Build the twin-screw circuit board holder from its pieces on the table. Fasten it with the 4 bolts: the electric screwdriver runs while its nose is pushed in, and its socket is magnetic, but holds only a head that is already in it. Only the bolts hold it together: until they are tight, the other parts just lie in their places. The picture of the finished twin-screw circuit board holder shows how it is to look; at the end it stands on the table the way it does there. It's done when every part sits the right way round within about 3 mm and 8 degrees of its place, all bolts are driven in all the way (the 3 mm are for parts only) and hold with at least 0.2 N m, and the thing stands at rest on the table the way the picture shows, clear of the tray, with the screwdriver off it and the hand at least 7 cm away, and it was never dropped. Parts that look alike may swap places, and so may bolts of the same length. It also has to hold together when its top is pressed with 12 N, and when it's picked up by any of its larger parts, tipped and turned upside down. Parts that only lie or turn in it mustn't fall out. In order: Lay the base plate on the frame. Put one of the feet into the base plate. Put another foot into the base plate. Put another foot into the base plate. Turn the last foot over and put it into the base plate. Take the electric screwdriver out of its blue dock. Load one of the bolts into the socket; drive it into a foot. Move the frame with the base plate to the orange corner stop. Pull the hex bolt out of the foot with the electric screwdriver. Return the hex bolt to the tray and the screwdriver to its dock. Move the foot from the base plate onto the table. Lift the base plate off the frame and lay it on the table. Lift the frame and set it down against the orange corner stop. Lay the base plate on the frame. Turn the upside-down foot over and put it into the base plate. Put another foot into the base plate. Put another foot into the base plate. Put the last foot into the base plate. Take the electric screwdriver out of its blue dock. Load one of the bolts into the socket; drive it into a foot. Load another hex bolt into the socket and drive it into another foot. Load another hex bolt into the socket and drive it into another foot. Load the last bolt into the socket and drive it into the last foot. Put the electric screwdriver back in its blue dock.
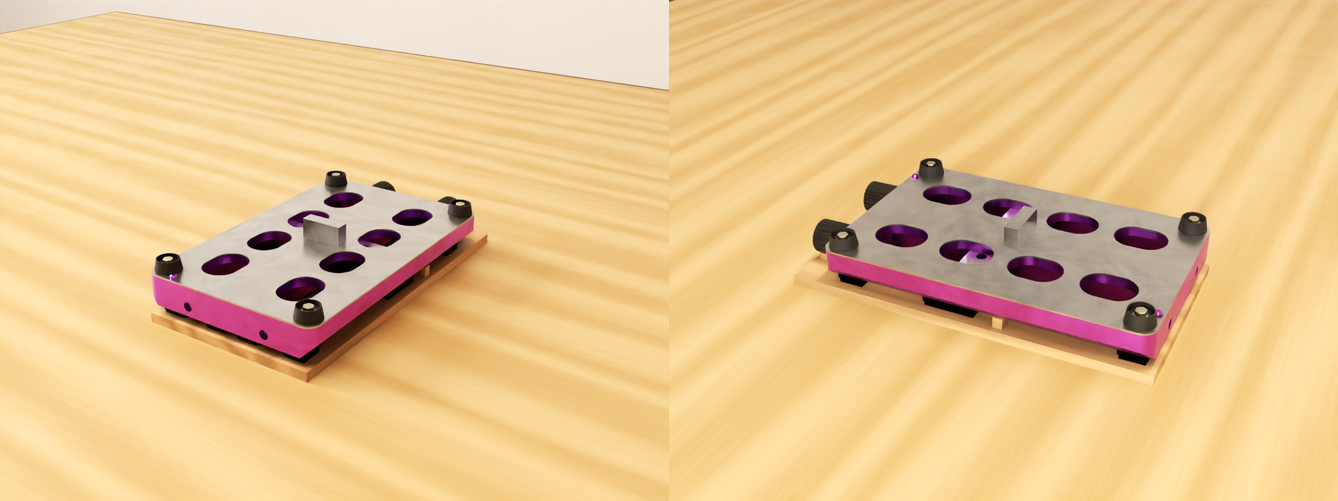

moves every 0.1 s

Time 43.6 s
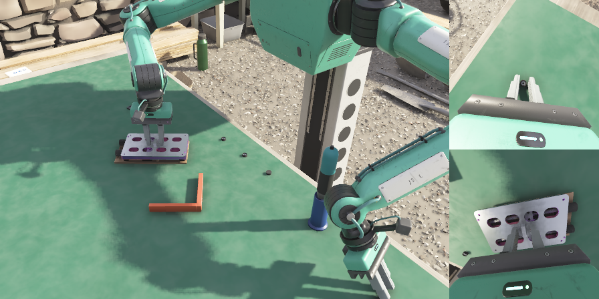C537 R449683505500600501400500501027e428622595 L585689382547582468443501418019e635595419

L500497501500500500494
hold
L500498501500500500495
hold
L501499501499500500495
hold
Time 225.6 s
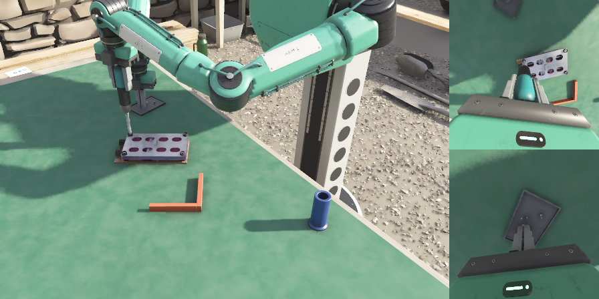C537 R427690571500600500599500489002e431593654 L427643517502600501591499458034e504619475

L501504499
hold
hold
hold
hold
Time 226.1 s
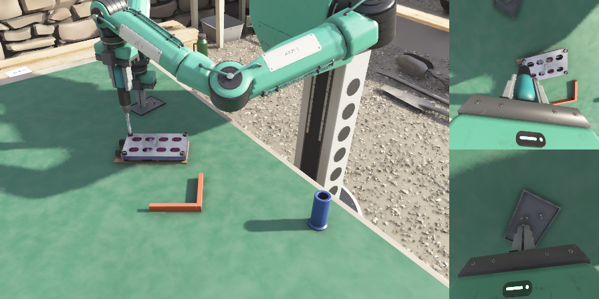C537 R427690571500600500599500489002e431593654 L428643517501600501591499458034e504619475

hold
hold
hold
hold
hold
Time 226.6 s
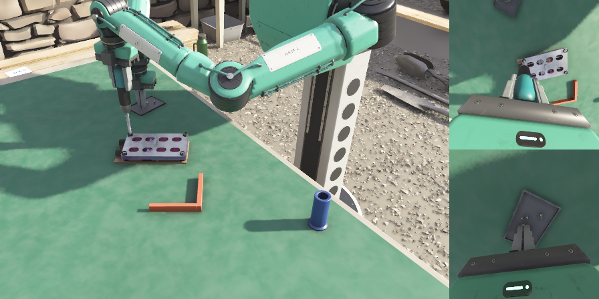C537 R427690571500600500599500489002e431593654 L427643517501600501591499458034e504619475

hold
hold
hold
hold
hold
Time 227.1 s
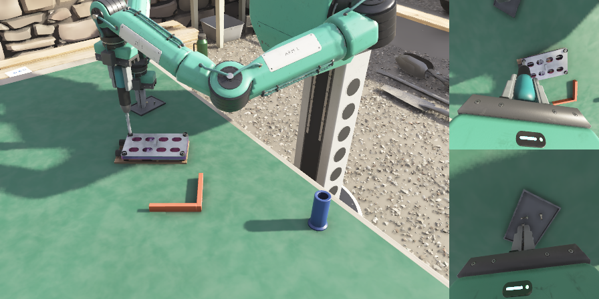C537 R427690571500600500599500489002e431593654 L427643517501600501591499458034e504619475

L501503499
hold
L501504499
hold
hold
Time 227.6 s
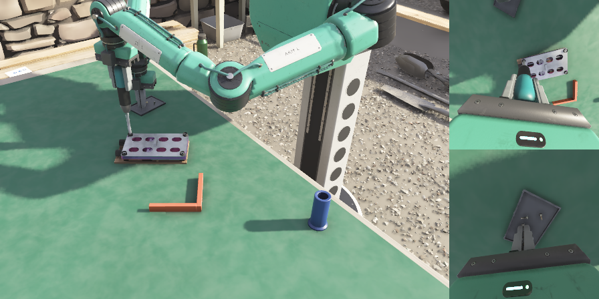C537 R427690571500600500599500489002e431593654 L428643517501600501591499458034e504619475

hold
hold
hold
hold
hold
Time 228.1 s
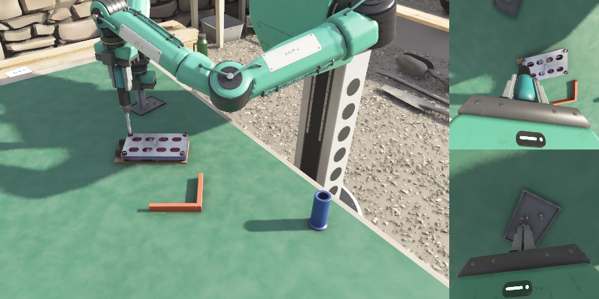C537 R427690571500600500599500489002e431593654 L428643517501600501591499458034e504619475

hold
hold
hold
hold
hold
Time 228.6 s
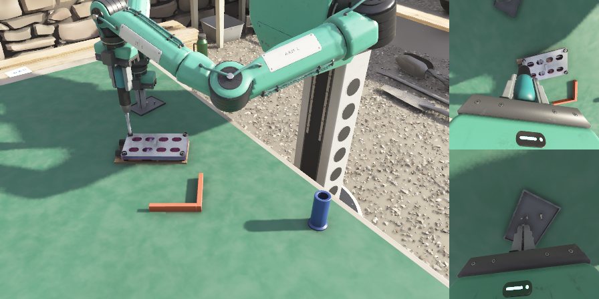C537 R427690571500600500599500489002e431593654 L427643517501600501591499458034e504619475

hold
hold
hold
hold
hold
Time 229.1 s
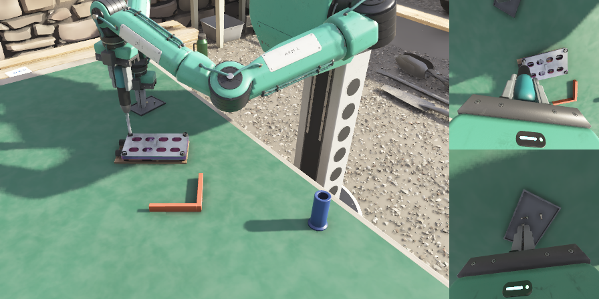C537 R427690571500600500599500489002e431593654 L427643517501600501591499458034e504619475

hold
hold
hold
hold
hold
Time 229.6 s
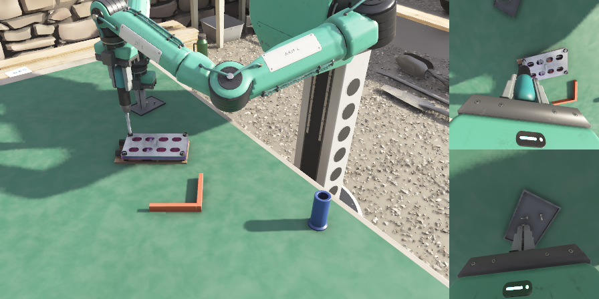C537 R427690571500600500599500489002e431593654 L427643517501600501591499458034e504619475

hold
hold
Le501526523
hold
L501504500
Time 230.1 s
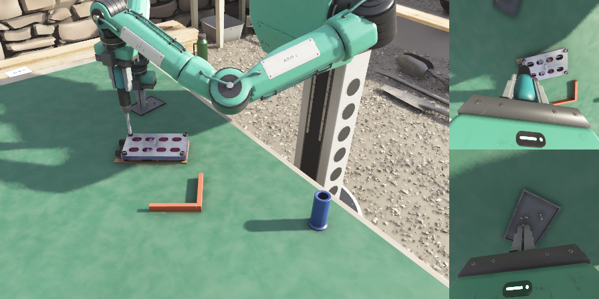C537 R427690571500600500599500489002e431593654 L427643517501600501591499458034e504625480

hold
hold
hold
hold
hold
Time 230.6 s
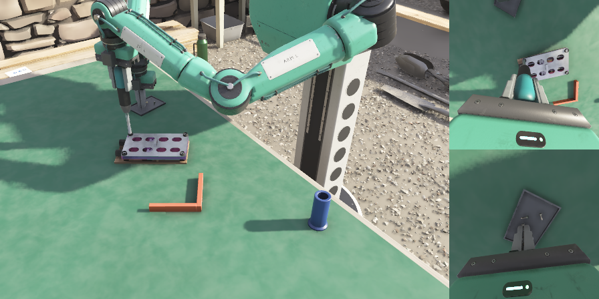C537 R427690571500600500599500489002e431593654 L427643517501600501591499458034e504625480

hold
hold
hold
hold
hold
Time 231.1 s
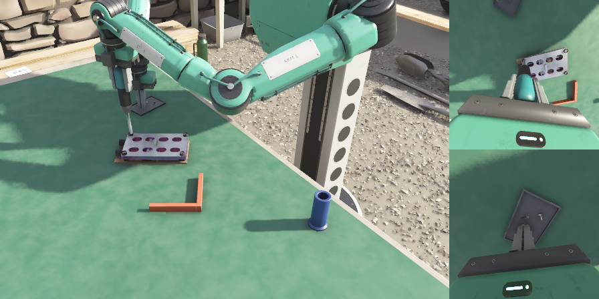C537 R427690571500600500599500489002e431593654 L428643517502600501591498459033e504625480

hold
L502502501
L502502499
hold
hold
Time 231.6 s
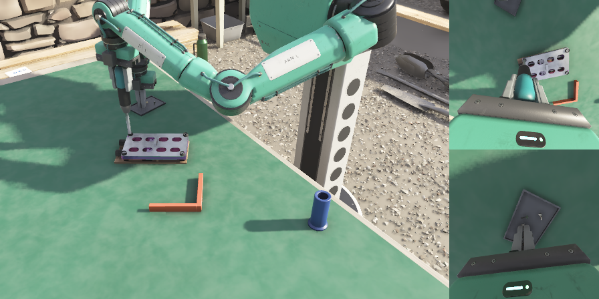C537 R427690571500600500599500489002e431593654 L427643517500600501591501459033e505626480

hold
hold
hold
L502500500
hold
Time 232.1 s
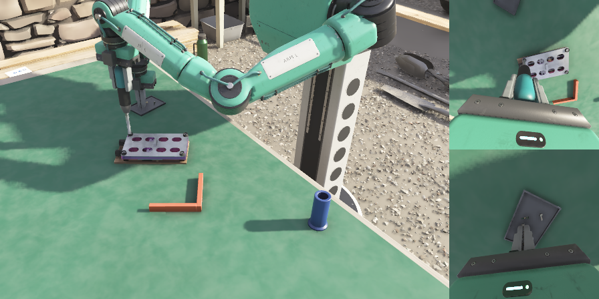C537 R427690571500600500599500489002e431593654 L427643517500600499591500458033e505625480

hold
hold
hold
hold
hold
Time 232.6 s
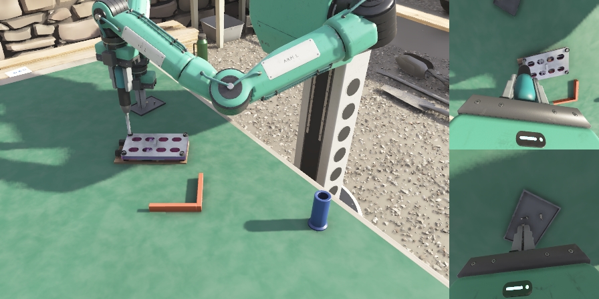C537 R427690571500600500599500489002e431593654 L427643517500600499591500458033e505625480

hold
hold
hold
hold
hold
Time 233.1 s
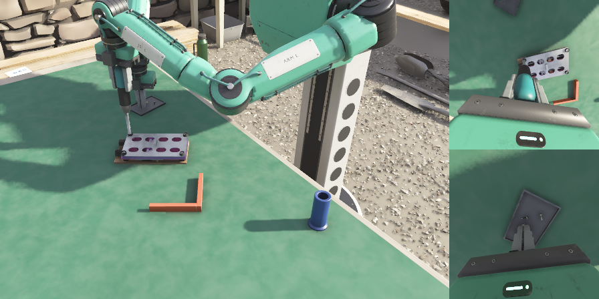C537 R427690571500600500599500489002e431593654 L427643517500600500591500458033e505625480

hold
hold
hold
hold
L501502500
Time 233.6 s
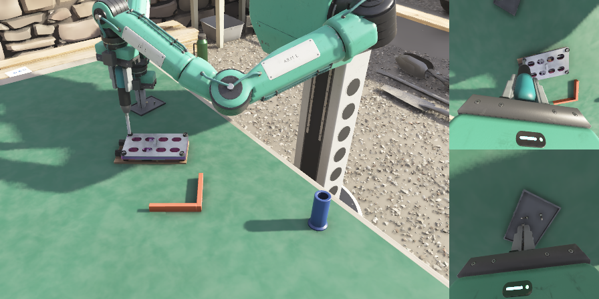C537 R427690571500600500599500489002e431593654 L427643517499600499591500458033e505626480

L501501500
hold
hold
hold
hold
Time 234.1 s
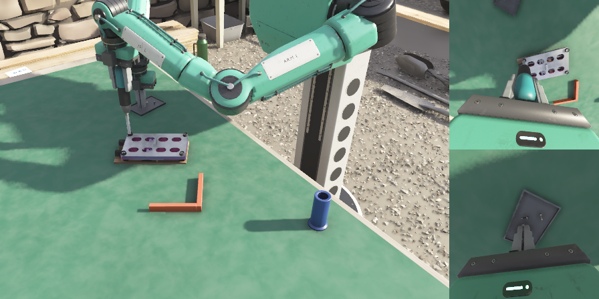C537 R427690571500600500599500489002e431593654 L427643517500600500591500458033e505625480

hold
hold
hold
L501502500
L501501500
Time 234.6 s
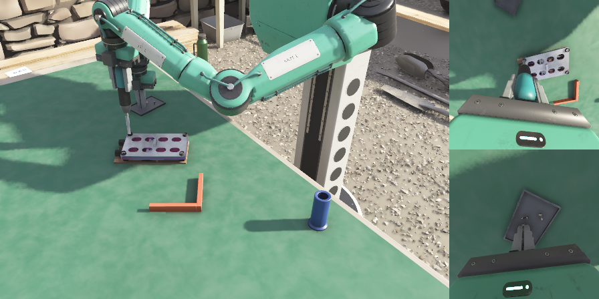C537 R427690571500600500599500489002e431593654 L427644517499600500591500458033e505626480

hold
L502502500
L502501500
hold
L501502500
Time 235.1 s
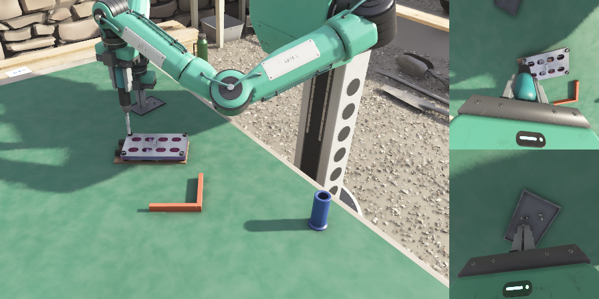C537 R427690571500600500599500489002e431593654 L427643517499600500591501458033e505626480

L501501500
hold
hold
hold
hold
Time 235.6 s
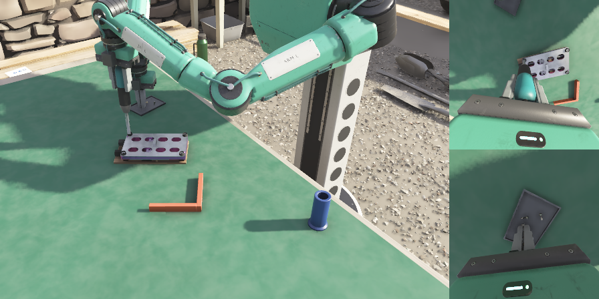C537 R427690571500600500599500489002e431593654 L427643517499600500591501458033e505626480

hold
hold
hold
hold
hold
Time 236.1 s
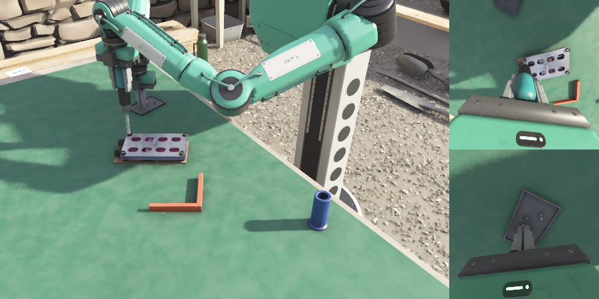C537 R427690571500600500599500489002e431593654 L427643517499600500591501458033e505626480

hold
hold
hold
hold
hold
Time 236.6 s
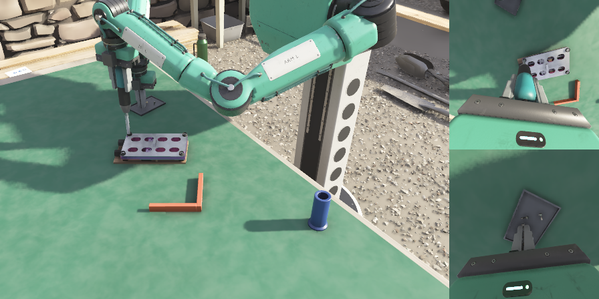C537 R427690571500600500599500489002e431593654 L427643517499600500591501458033e505626480

hold
hold
hold
hold
hold
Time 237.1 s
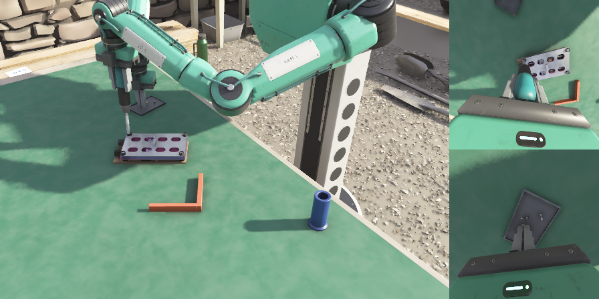C537 R427690571500600500599500489002e431593654 L427644517499600500591501458033e505626480

hold
hold
hold
hold
hold
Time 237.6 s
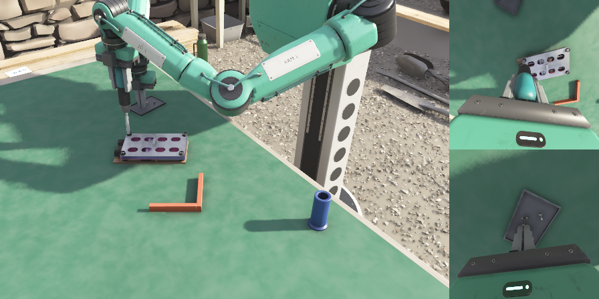C537 R427690571500600500599500489002e431593654 L427643517499600500591501458033e505626480

hold
hold
hold
hold
L503502501
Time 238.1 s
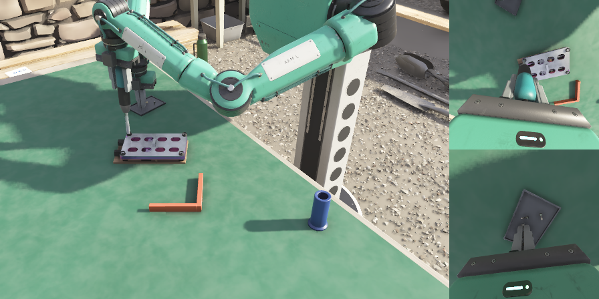C537 R427690571500600500599500489002e431593654 L427644517499600500591501458033e505626480

L502500501
hold
L503501500
L503501500
L502500500
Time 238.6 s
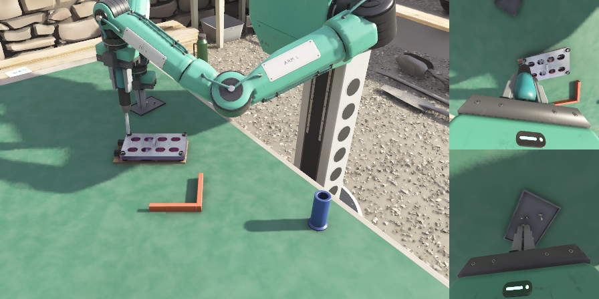C537 R427690571500600500599500489002e431593654 L427644517498600501591502458032e505626479

hold
hold
hold
hold
hold
